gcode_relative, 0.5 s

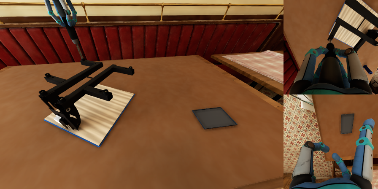R 348 -301 1069, 0 0 -100, 87 -50 0, 14, tips 0 -14 112, 92 0 112, 0 14 111, -90 0 114. L 586 432 1080, -1 -4 -100, -45 -89 4, 22, tips 0 17 123, 17 0 123, 0 -18 122, -18 0 123. Base. Head 12 42. Camera 157 17 1123, 73 16 -67, 21 -98 0

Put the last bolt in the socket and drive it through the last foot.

T1 G91 G1 X0.0 Y0.0 Z0.0 A0.0 B0.0 C0.0 S14.2
T2 G91 G1 X-0.1 Y-0.1 Z-1.1 A0.0 B0.0 C0.0 S7.1
T2 M100 (thumb) 0.0 -2.4 -2.7
T2 M100 (index) -2.3 0.5 -4.7
T2 M100 (middle) -0.5 2.4 -4.2
T2 M100 (ring) 2.9 0.5 -3.8
